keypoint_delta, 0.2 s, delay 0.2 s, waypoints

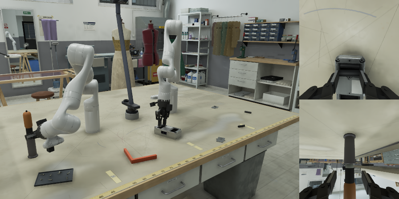R -538 463 1048, -70 42 58, -64 0 -77, 59. L 78 526 1381, -6 100 -8, 59 10 80, 47. Camera 599, 0 27 96, 100 0 0

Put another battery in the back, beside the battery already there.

R500500500 L498502496500498501510505516
